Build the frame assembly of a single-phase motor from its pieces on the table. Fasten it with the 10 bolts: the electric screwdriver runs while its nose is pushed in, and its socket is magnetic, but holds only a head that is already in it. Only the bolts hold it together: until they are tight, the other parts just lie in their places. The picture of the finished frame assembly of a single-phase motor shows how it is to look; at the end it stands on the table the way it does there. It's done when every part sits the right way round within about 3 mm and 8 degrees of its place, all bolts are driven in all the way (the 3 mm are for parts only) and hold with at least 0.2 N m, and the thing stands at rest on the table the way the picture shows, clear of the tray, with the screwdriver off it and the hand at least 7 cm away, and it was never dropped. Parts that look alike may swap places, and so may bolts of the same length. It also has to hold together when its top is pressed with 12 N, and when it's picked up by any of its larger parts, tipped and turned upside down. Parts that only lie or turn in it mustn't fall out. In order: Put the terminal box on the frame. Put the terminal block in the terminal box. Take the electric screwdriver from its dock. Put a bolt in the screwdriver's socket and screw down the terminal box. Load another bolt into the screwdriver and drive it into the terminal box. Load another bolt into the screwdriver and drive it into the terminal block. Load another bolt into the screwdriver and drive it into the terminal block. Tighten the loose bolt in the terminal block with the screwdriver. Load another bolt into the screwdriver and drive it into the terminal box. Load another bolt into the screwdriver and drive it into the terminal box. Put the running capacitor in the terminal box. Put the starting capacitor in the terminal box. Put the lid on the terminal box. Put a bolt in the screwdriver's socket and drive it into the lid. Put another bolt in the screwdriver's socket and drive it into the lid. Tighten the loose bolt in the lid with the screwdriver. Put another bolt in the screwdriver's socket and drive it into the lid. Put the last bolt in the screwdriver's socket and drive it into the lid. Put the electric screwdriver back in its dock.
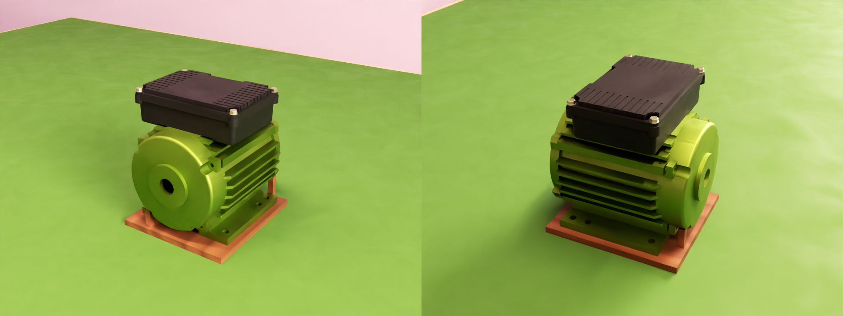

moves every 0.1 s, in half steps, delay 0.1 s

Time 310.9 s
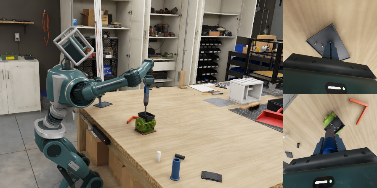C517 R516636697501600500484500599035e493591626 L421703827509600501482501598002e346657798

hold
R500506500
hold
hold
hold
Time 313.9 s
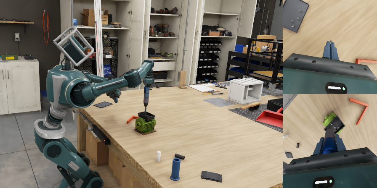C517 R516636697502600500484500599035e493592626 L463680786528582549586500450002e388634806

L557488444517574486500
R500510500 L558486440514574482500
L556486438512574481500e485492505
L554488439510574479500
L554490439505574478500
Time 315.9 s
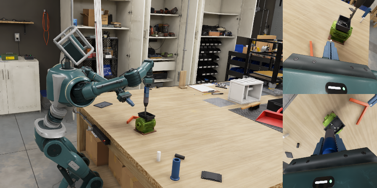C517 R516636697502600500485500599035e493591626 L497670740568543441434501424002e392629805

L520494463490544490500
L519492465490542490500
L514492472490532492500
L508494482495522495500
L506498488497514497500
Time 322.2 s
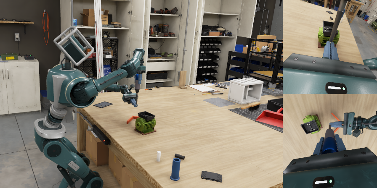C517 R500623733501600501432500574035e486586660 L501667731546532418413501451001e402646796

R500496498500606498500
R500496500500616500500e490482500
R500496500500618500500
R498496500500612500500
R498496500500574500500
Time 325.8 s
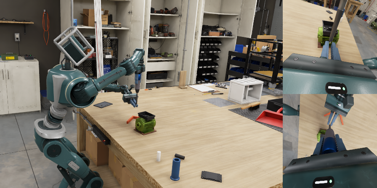C517 R501623733501600499544500590035e484582660 L501668731546533417412500452009e402646796

hold
R500490498500498500500 L494500510
R501476494500496500500 L483502526
R506474474500486500500 L465500543505506503500
R519482447500470500500 L445494556514516507500
R530492424500458500500 L428482563525528509500
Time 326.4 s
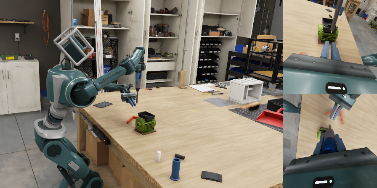C517 R502619727501600499533500594035e485581655 L493668739541537417410500456009e397644800

R534496412500450500500e522502415 L414470565533540511500
R533500411500448500500 L408464564538548512500
R533498411500450500500 L406462564541550511500
R529506428498460500500 L405462569543550507500e487432515
R517516455498474500500 L405460571544548502500
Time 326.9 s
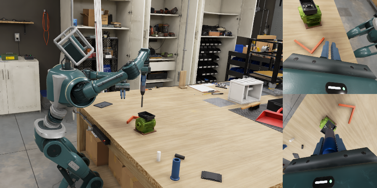C517 R511620705501600500490500600035e490584634 L469659757504567426400501495009e392627806

R508530480500488500500 L405458571545550498500
R503540493500496500500 L407456568544550496500
R500540498 L410454565541548493500
R498534500 L411454567541550489500
R498524502 L413454569539550483500e433456511
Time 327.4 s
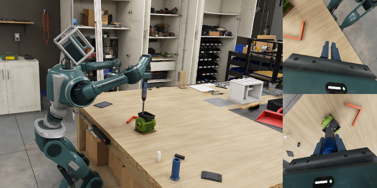C517 R512630702502600500484500599035e492588630 L444648775484590460408501538009e381615809

R500516500 L413454571538550479500e418452508
R498506498 L421456567536546479500e413460503
R498500500 L428460563532544478500
R500498500 L444466554524536480500
L460474540517526484500
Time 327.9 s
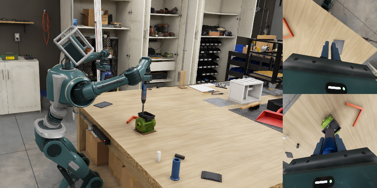C517 R512632702502600500484500599035e493589629 L425638793494600494431500572009e359608810

L475482524510516492500
L484490512505510495500
L493496506503506497500
hold
hold
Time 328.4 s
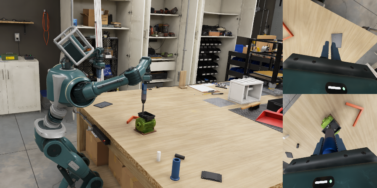C517 R512632702502600500484500599035e493589629 L421635797499600500438500578009e354609810

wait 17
R500498500
R500502502
R498506502
R498508500
R500506500
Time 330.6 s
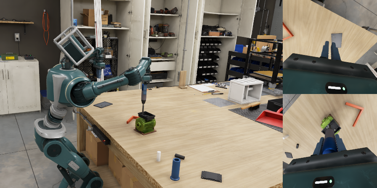C517 R512634702502600500484500599035e493590629 L421635797499600500437499578009e354609810

R500502500
hold
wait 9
R500500500
R500504500
R500508500
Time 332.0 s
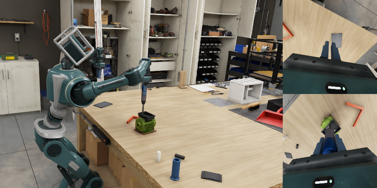C517 R512635702502600500484500599035e493590629 L421635797499600500437499578009e354609810

R500510500
R500512500
hold
hold
hold
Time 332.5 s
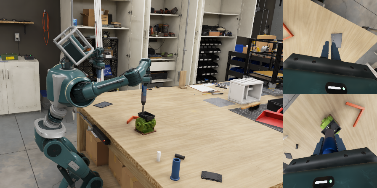C517 R512635702502600500484500599035e493591629 L421635797499600500437500578009e354609810

hold
hold
hold
hold
hold
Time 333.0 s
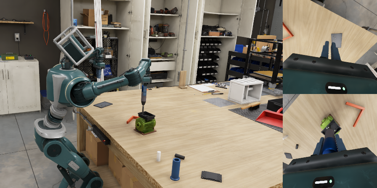C517 R512636702502600500484500599035e493591629 L421635797499600500437500578009e354609810

hold
R500508502
hold
hold
R500506500
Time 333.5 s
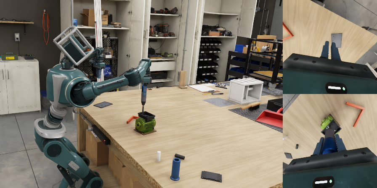C517 R512636702502600499484501599035e493591630 L421635797499600500437500578009e354609810

hold
hold
R500508500
hold
R500508500
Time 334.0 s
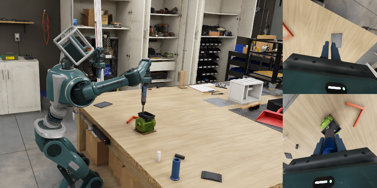C517 R512636702502600500484501599035e493591629 L421635797499600500437500578009e354609810

R500508500
hold
hold
hold
hold
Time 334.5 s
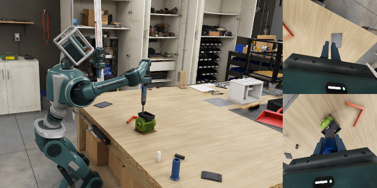C517 R512636702502600500484501599035e493591629 L421635797499600500437500578009e354609810

hold
hold
hold
R500508500
hold
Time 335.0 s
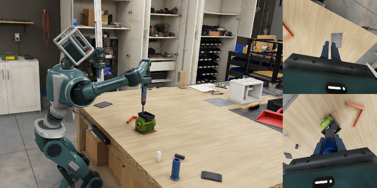C517 R512636702502600500484500599035e494591629 L421635797499600500437499578009e354609810

hold
hold
R500508500
hold
hold
hold
R500510500
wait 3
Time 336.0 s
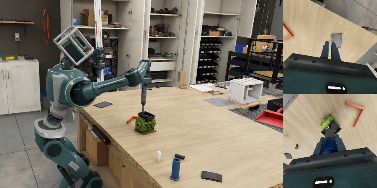C517 R512637702502600500484500599035e494591629 L421635797499600500437500578009e354609810

hold
hold
hold
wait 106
R500506500
R500492500
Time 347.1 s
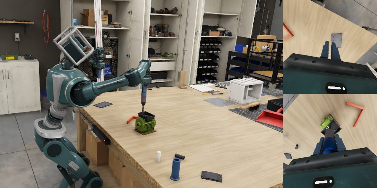C517 R512637702502600500484500599035e494591629 L421635797499600500437500578009e354609810

R500474500e493484504
R500446500
R499420496
R495426477500498500500
R492448448500494500500
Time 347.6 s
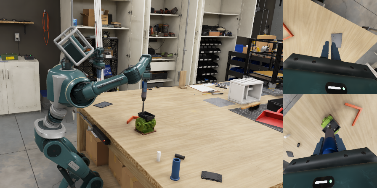C517 R511624702502600500484500599035e491586629 L421635797499600500437500578009e354609810

R488472421500492500500
R485486405500492500500
R485494399500492500500e481512406
R485494399500490502500 L500500500
R485494399498490502500
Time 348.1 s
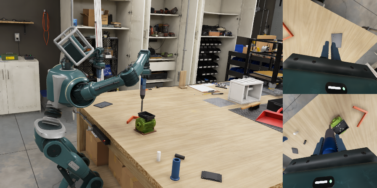C517 R508619676502600500476500597035e487588607 L421635797499600500437500578009e354609810

R485494399498490500500
R487494407500492500500
R487494417500492500500
R490496437
R493498459498496500500
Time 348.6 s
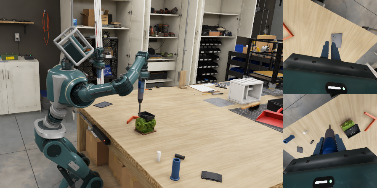C517 R505618654502600501469500595035e480596589 L421635797499600500437500578009e354609810

R497500476
R499498486500498500500
R498498492
hold
hold
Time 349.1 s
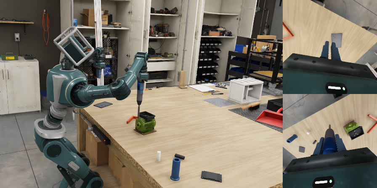C517 R504618649501600500468500595035e479598586 L421635797499600500437499578009e354609810

hold
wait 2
B500498500
B500495500
B500492500
B500489500
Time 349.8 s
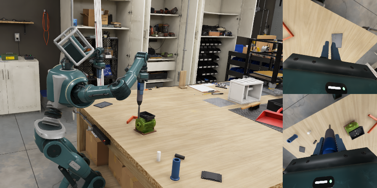C517 R505618648501600500468500595035e480598585 L422635795499600500437500578009e355609808

B500487500
B500484500
B500482500
B500480500
B500477500
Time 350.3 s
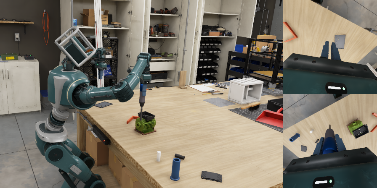C517 R509618639501600500468500595035e484598577 L427635786499600500437499578009e359609800

B500475500
B500473500
B500472500
B500470500
B500468500
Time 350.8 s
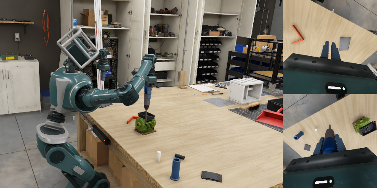C517 R516618627501600500468500595035e491598564 L433635774499600500437500578009e366609787

B500466500
B500464500
B500463500
B500463500
B500462500
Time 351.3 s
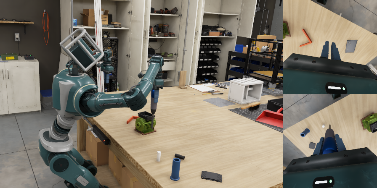C517 R526618608501600500468500595035e500598547 L444635756499600500437499578009e376609771

B500461500
B500460500
B500459500
B500459500
B500460500
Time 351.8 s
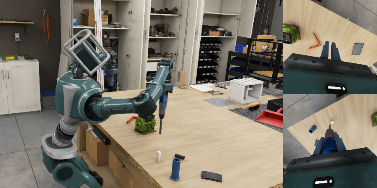C517 R537618589501600500468500595035e511598528 L454635737499600500437499578009e386609752

B500460500
B500460500
B500460500
B500461500
B501462500
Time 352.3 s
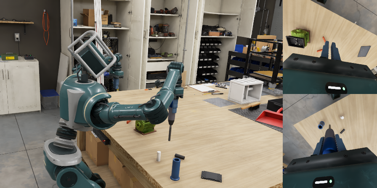C517 R547618572501600500468500595035e521598510 L464635720499600500437499578009e397609733

B501463500
B500465499
B499465499
B500467500
B500468501
